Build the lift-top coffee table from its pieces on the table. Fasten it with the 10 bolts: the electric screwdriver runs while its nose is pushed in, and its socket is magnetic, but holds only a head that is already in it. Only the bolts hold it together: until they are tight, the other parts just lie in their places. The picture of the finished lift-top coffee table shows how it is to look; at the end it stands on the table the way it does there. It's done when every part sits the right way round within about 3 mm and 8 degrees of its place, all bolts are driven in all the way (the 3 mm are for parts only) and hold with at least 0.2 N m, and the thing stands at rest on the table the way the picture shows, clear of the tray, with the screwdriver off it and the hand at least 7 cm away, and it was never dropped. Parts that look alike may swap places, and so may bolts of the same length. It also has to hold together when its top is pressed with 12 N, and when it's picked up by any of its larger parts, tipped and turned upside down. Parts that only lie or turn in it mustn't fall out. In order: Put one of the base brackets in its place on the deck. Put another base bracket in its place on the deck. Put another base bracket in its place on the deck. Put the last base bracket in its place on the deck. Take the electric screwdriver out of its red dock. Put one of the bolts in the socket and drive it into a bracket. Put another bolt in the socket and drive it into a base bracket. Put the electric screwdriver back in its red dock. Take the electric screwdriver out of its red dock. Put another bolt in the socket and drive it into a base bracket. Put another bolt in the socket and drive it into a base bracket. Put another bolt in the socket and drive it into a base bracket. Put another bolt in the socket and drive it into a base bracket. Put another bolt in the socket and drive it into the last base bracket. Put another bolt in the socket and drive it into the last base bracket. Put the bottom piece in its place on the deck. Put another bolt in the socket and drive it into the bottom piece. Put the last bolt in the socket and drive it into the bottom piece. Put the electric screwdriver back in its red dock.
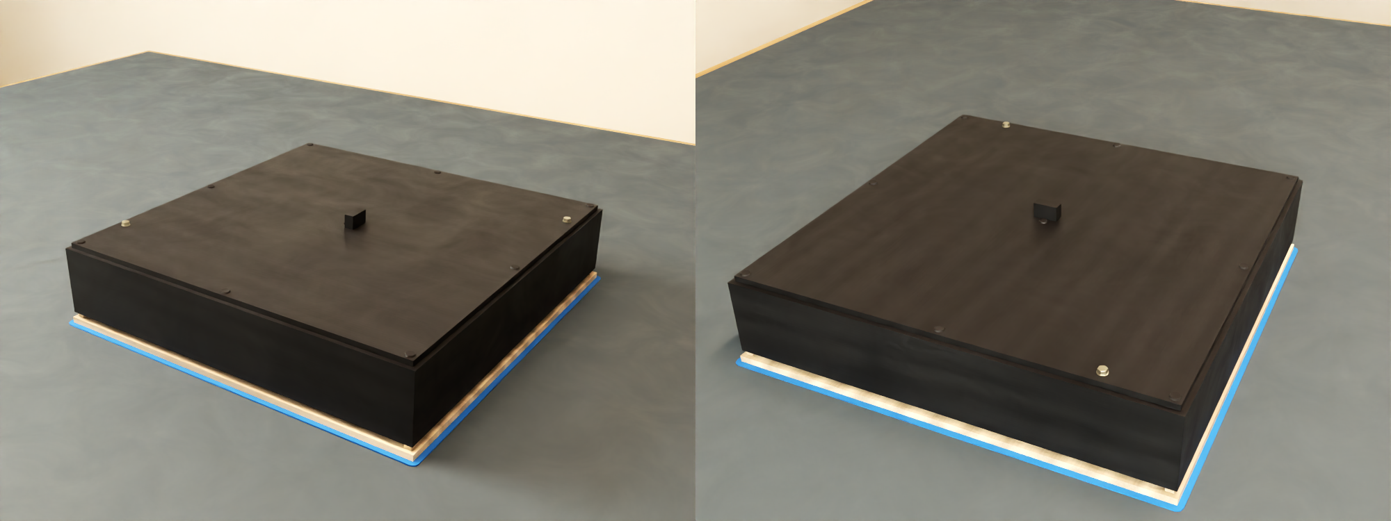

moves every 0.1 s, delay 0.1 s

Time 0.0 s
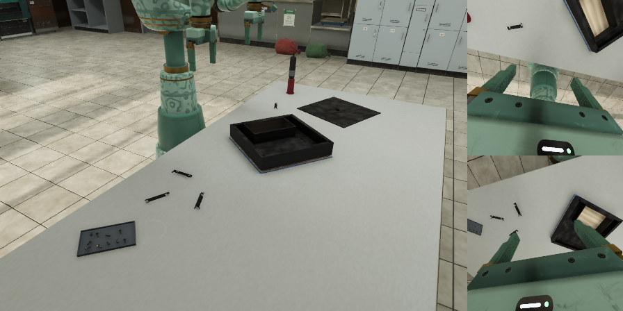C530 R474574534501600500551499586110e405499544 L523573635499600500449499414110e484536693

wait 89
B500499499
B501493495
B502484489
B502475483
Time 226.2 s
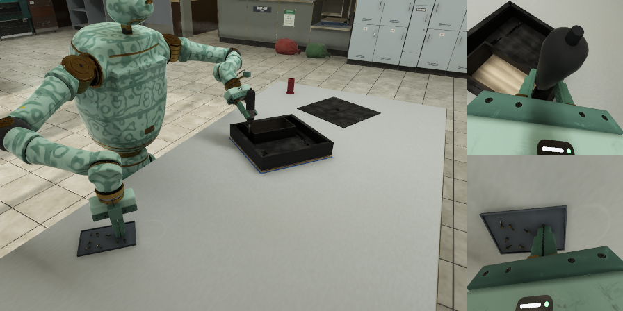C530 R422661418501600499591499542002e354595442 L519628551550567446427499431035e498594653

L500495500
L500493500
L500493500
L500494500
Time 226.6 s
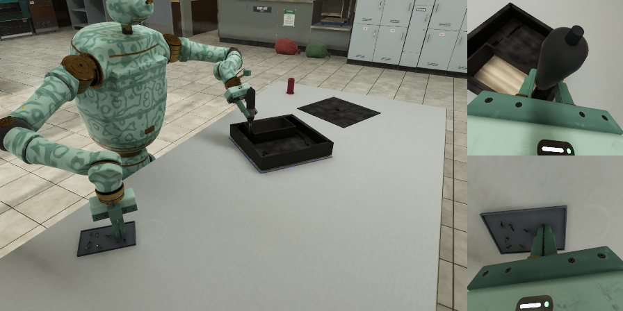C530 R422661418501600499591500542002e354595442 L519627551551568446427500431035e498593652

L499496500
hold
hold
hold
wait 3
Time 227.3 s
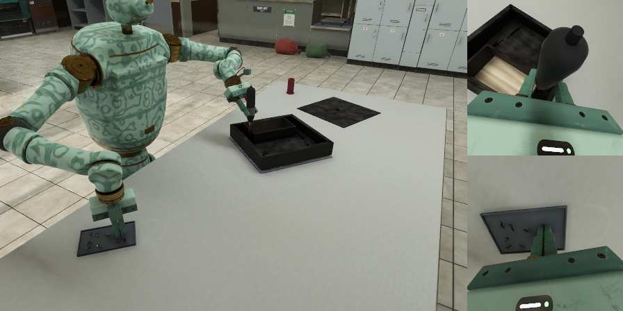C530 R422661418501600499591500542002e354595442 L519626551551568446427499431035e499593652

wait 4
L500499500
L500501500
L499502500
L499503501
L499502501
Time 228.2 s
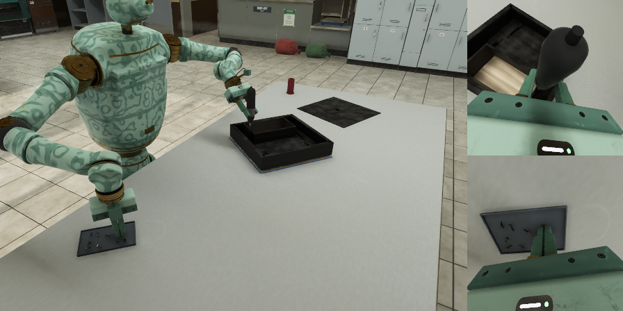C530 R422661418501600499591500542002e354595442 L519627551551567446427499431035e498593652

L500501500
hold
hold
hold
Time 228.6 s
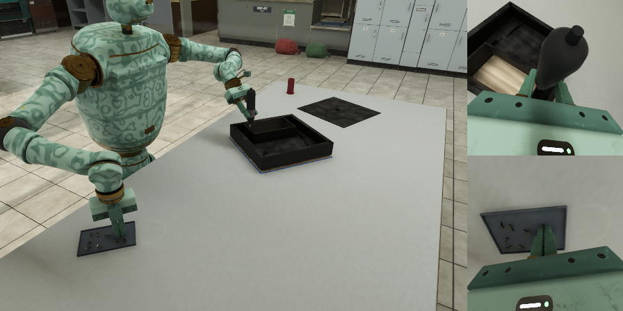C530 R422661418501600499591500542002e354595442 L519628551550568446427499431035e498594652

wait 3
L499499500
hold
L499499501
hold
L499499499
L499499498
L501499500
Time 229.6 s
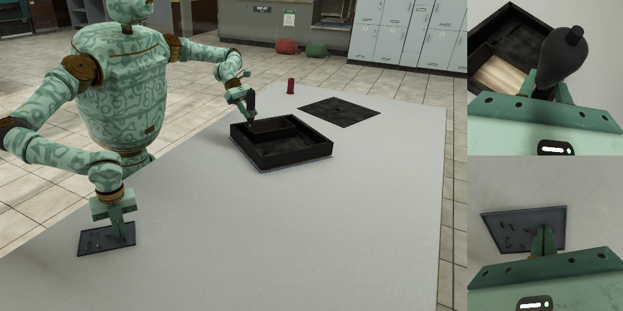C530 R422661418501600499591500542002e354595442 L519628550550567446427499431035e498594652

L501499502
L499499502
L497499501
L499499498
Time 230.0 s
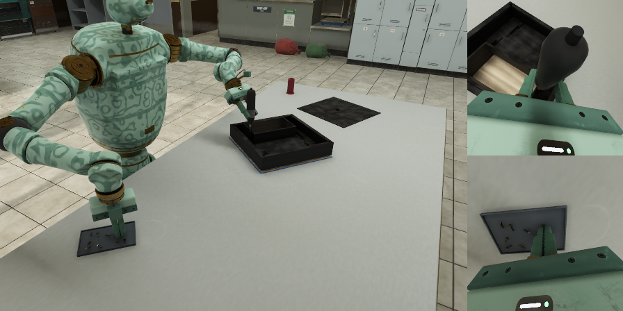C530 R422661418501600499591500542002e354595442 L519628551551567446427499431035e498594653

L501499498
L501499502
L499499504
L497499500
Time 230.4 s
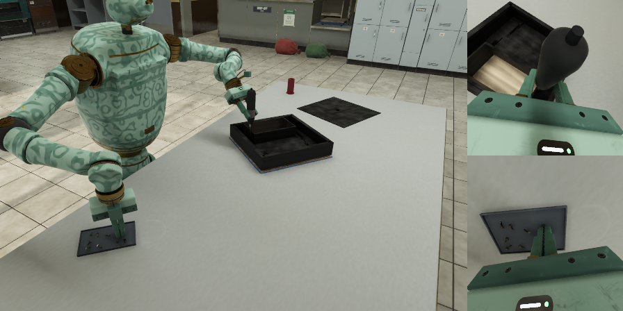C530 R422661418501600499591500542002e354595442 L520628551550567446427499431035e498594653

L498499497
L501499498
L503499501
L500499503
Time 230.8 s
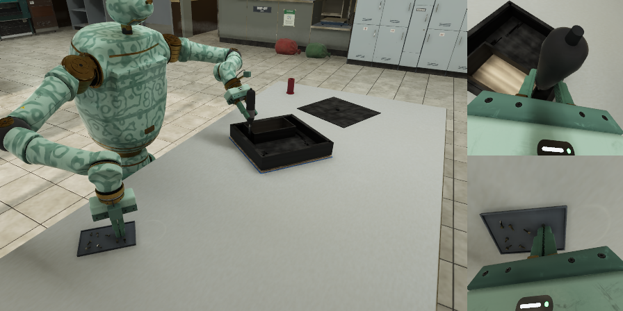C530 R422661418501600499591500542002e354595442 L519628550550568446427499431035e498594652

L497500502
L498500497
L500500496
L502500500
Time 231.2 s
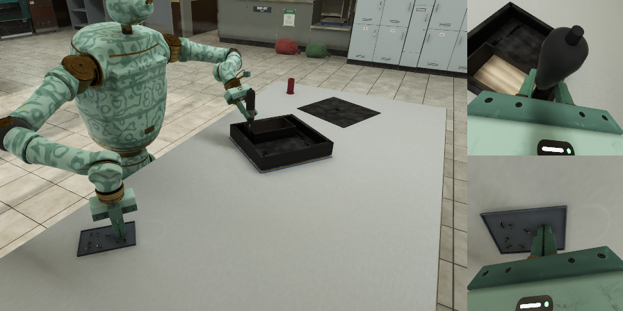C530 R422661418501600499591500542002e354595442 L519628550551568447428500431035e498594652

L502500503
L498500502
L496500499
L500500497
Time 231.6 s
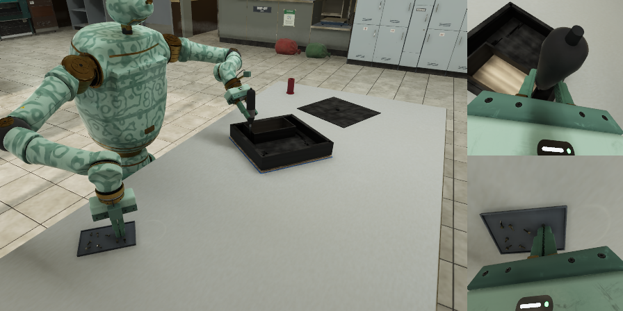C530 R422661418501600499591500542002e354595442 L519628551551567446428500431035e498594653

L503501498
L501501503
L498501505
L497501500
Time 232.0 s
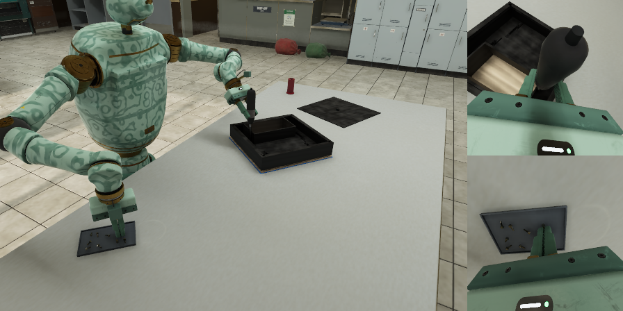C530 R422661418501600499591499542002e354595442 L519628551551567445427499431035e498594653

L498501496
L503501498
L505500501
L502500502
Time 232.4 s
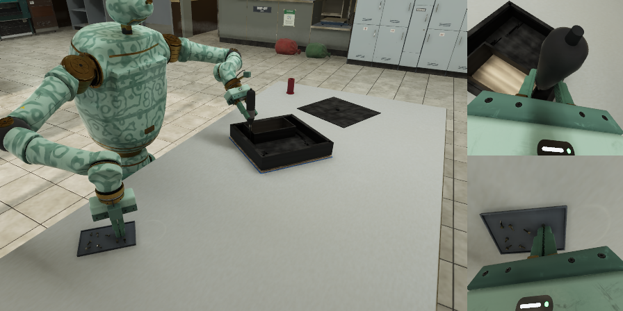C530 R422661418501600499591499542002e354595442 L520628550550568446427499431035e498594652

L498500501
L498499500
hold
L499499500
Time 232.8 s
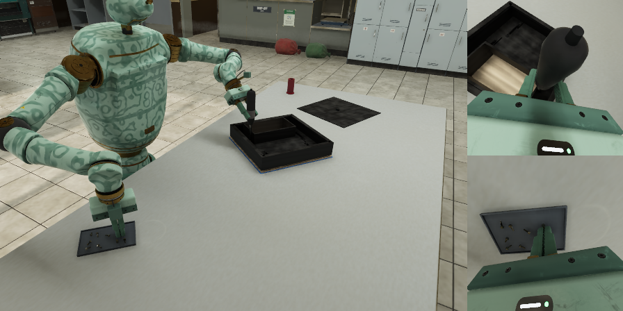C530 R422661418501600499591500542002e354595442 L520629550551567446427500431035e498595652

hold
hold
hold
hold
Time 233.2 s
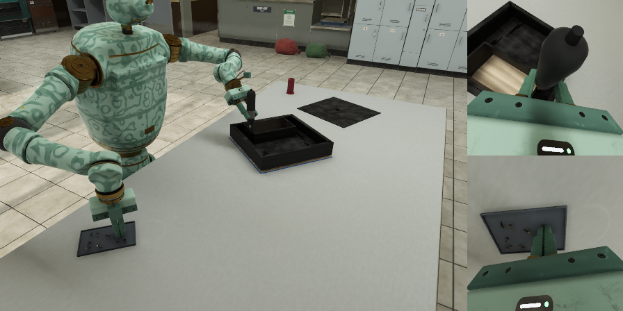C530 R422661418501600499591500542002e354595442 L520629550551567446427500431035e498595652

hold
L499500501
L499503501
L499505500
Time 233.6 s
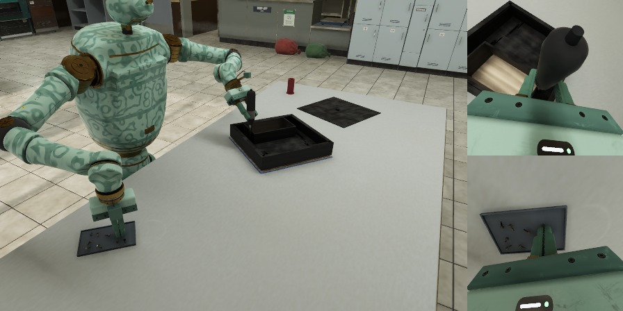C530 R422661418501600499591500542002e354595442 L520629550551567446427500431035e498595652

L499506500
L499506501
L499505501
hold
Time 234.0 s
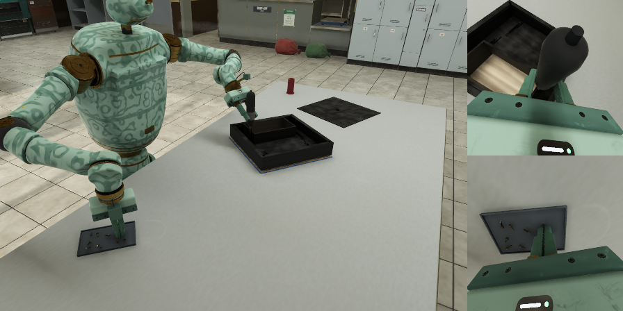C530 R422661418501600499591499542002e354595442 L519631550551566446427500431035e498596653

L499505500
hold
L500505500
L500506500
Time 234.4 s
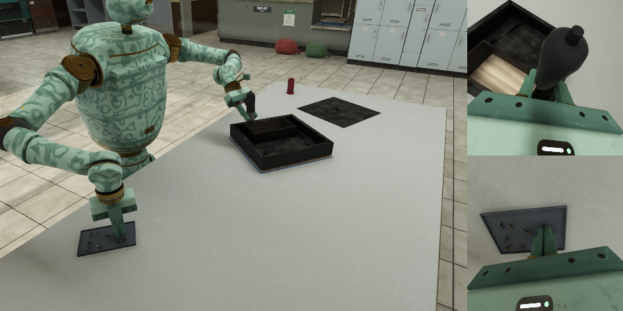C530 R422661418501600499591499542002e354595442 L519631550551566446427500431035e497596653

hold
hold
hold
hold
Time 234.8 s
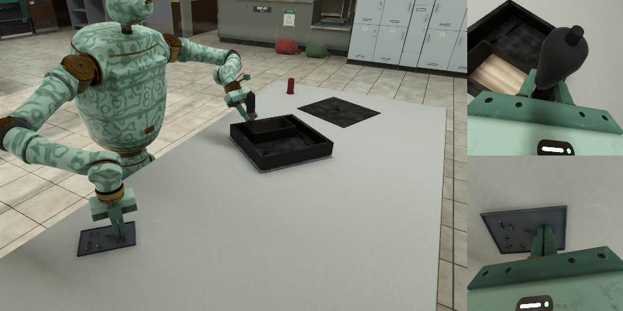C530 R422661418501600499591499542002e354595442 L519631550551566446427500431035e497596653

hold
hold
L499506501
hold
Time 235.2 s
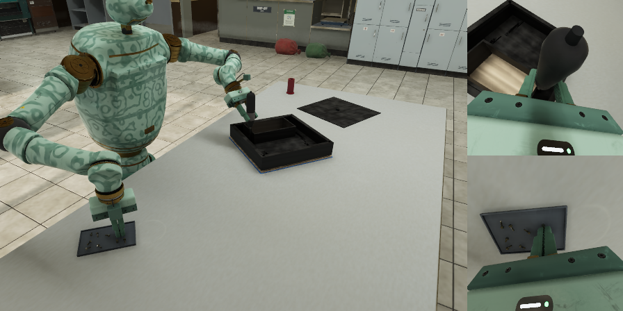C530 R422661418501600499591499542002e354595442 L519631550551567446427500431035e497596653

hold
hold
hold
hold
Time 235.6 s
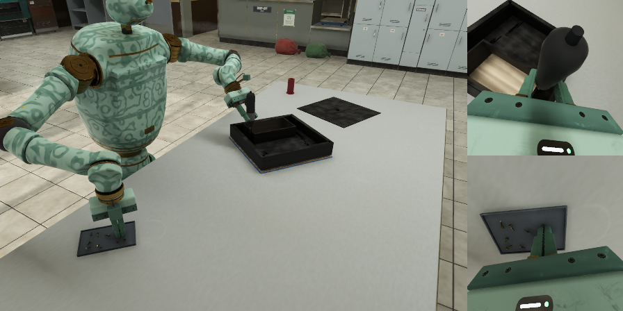C530 R422661418501600499591499542002e354595442 L519631550551566445427500431035e497596653

hold
hold
L499506500
hold
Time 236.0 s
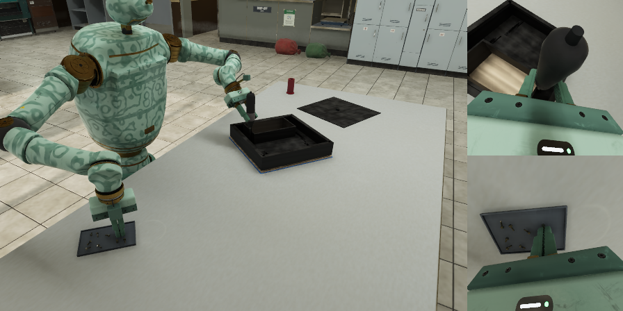C530 R422661418501600499591499542002e354595442 L519632550551566446427500431035e497597653

hold
hold
hold
hold
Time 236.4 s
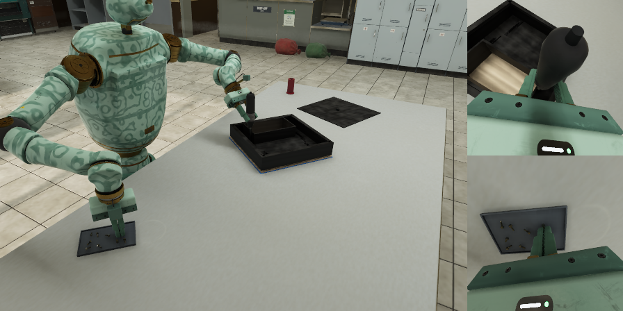C530 R422661418501600499591499542002e354595442 L519632550552566446427500431035e497597653

L500506501
hold
hold
hold
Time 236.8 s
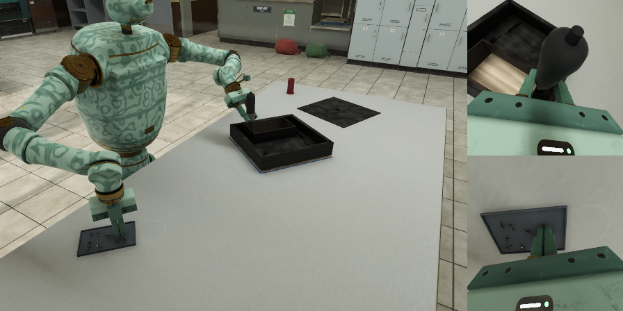C530 R422661418501600499591499542002e354595442 L519632550551566445427500431035e497597653

L499506500
hold
hold
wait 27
R500498501 L500504500
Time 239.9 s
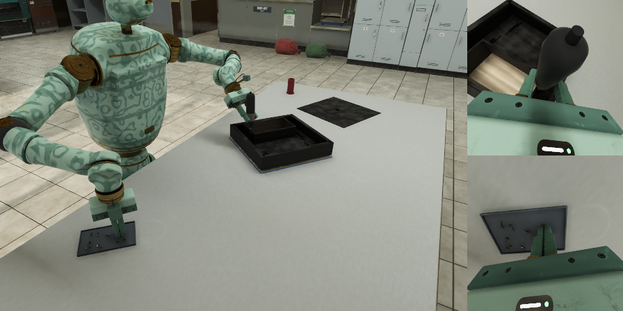C530 R422661418501600499591499542002e354595442 L519632550552566446427500431035e497597653

R501495502500499499500 L500501501
R503488504500495497500 L499497501
R505483509499490495500 L499491501
R508481514498484492500 L499483501
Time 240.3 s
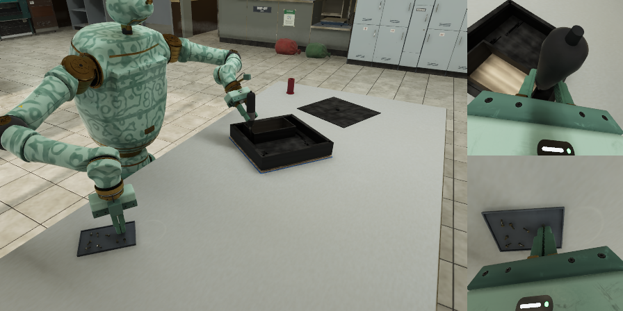C530 R423658420504600499589497546002e353594442 L520631550551567446427500431035e498596653

R510481519498479490500 L498472501
R512484521496475488500 L498465499500501500500
R514488522494473487500 L497463496501504500500
R514492524492471487500 L492465493502510501500
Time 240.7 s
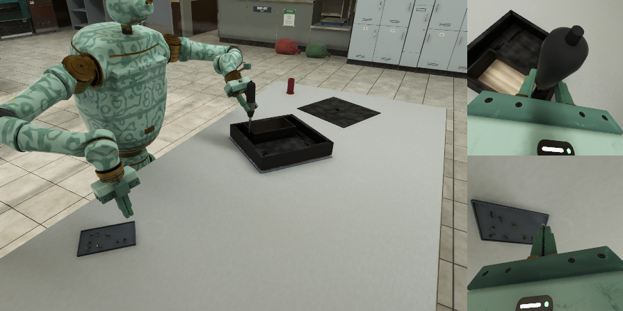C530 R428650428520598497567488574002e347589443 L519619550549568446426499432035e499591652

R514493525489471487500 L486469489504516502500
R514494525487471488500 L480474483505524502500
R514494524486472489500 L476480478504530501500
R514493524485472489500 L473483476503533501500
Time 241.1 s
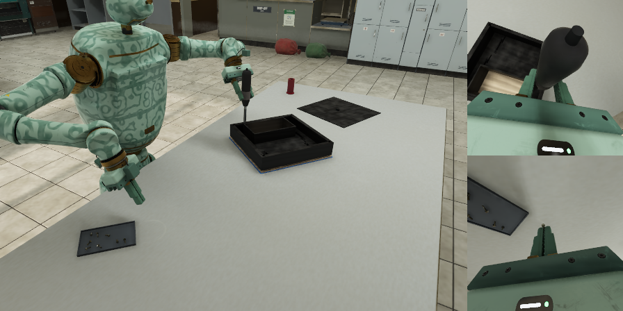C530 R434647439540591494526495596002e342585444 L512606544530573439410501457035e501584649

R513493524483471489500 L472483477502533501500
R512493524482471490500 L472482478501532501500
R513493524481473491500 L472483478499530502500
R513493525479473491500 L472483477497529502500
